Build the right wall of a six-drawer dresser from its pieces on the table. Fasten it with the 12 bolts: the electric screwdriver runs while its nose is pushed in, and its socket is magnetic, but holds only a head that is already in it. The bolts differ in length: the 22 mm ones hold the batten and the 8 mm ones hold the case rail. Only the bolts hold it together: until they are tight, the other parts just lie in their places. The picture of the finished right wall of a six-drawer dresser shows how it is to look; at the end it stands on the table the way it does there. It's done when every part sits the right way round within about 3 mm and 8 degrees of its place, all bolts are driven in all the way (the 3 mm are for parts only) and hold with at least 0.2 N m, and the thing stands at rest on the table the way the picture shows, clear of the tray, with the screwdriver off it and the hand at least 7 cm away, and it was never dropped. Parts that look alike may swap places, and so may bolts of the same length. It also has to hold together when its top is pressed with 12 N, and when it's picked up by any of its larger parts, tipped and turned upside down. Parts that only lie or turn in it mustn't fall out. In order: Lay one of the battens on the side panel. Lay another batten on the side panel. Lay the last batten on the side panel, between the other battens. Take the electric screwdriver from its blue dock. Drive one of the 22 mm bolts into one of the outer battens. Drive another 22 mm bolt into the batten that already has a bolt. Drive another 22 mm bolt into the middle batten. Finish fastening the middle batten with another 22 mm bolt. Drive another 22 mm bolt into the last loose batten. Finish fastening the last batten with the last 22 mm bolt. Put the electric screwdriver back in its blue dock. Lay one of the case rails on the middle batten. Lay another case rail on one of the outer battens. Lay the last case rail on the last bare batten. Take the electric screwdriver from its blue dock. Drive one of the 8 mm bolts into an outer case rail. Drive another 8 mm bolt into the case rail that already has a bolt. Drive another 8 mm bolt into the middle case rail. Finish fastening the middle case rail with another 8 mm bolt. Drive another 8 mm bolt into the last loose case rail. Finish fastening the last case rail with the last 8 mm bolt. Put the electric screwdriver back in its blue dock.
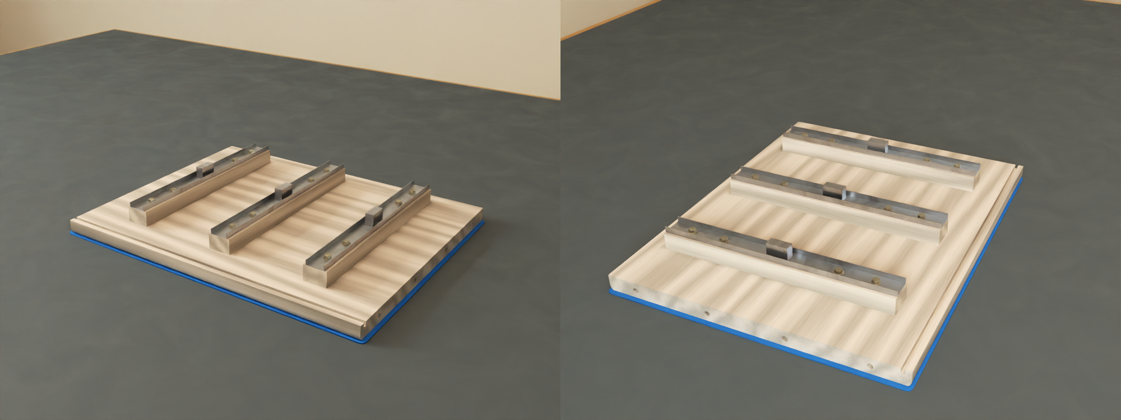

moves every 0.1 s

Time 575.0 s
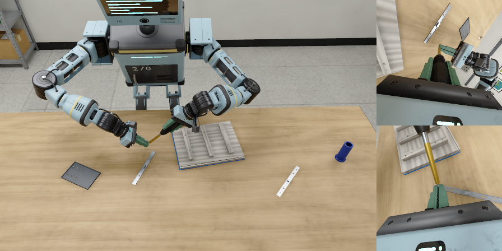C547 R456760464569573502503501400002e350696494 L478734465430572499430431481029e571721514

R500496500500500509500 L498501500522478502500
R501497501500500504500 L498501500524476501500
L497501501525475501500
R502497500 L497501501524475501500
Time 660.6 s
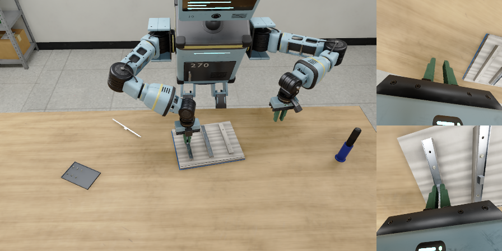C547 R500769476499600500598501519007e431685494 L606742487500600501402500483020e666682536

R499501501
R500501501
R500501501
hold
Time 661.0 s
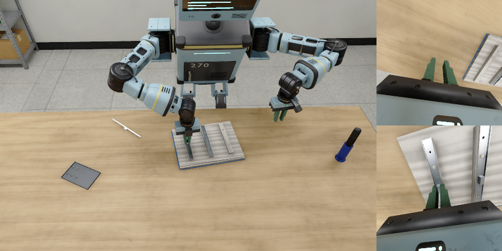C547 R500769476500600500598500519007e431685494 L606742487500600501402500483020e666682536

hold
hold
hold
hold
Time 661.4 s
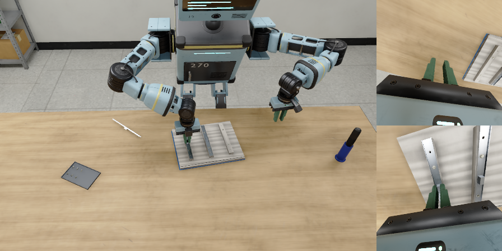C547 R501769476500600500598500519007e431685494 L606742487500600501402500483020e666682536

hold
hold
hold
hold
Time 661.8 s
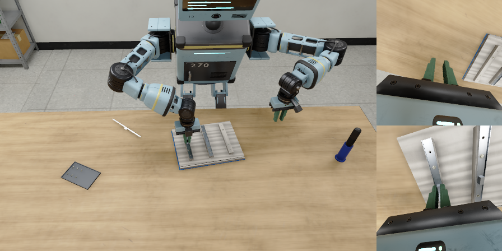C547 R501769476500600500598500519007e431685494 L606742487500600501402500483020e666682536

hold
hold
hold
hold
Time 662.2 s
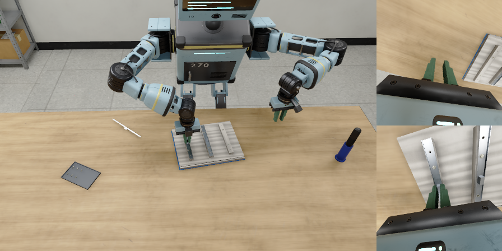C547 R501769477500600500598500519007e431685494 L606742487500600501402500483020e666682536

hold
hold
hold
hold
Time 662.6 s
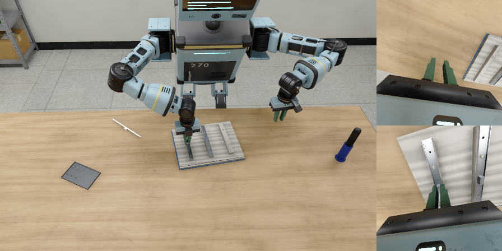C547 R501769477500600500598500519007e431685494 L606742487500600501402500483020e666682536

R500501500
R500501498501500500500
hold
hold
